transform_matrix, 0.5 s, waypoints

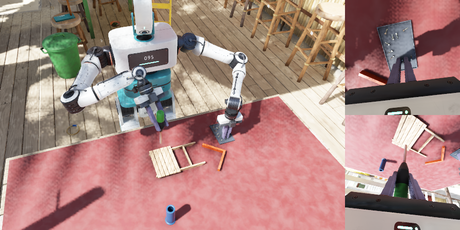R 464 -30 289, 60 22 -77, -34 94 0, 35. L 417 362 18, 0 0 -100, 5 100 0, 11. Base. Camera 1231 -249 1186, -66 23 -72, 32 95 1
right matrix: -0.726 -0.342 0.597 0.464 -0.265 0.940 0.216 -0.030 -0.635 -0.001 -0.773 0.289; gripper: 0.035
left matrix: -0.999 0.045 0.001 0.417 0.045 0.999 -0.002 0.362 -0.002 -0.002 -1.000 0.018; gripper: 0.011
base: 0.000 0.000 0.000

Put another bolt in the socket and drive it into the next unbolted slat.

right matrix: -0.724 -0.348 0.595 0.464 -0.263 0.937 0.228 -0.030 -0.637 0.008 -0.771 0.291; gripper: 0.000
left matrix: -0.999 0.045 0.002 0.444 0.045 0.999 -0.002 0.362 -0.002 -0.001 -1.000 0.034
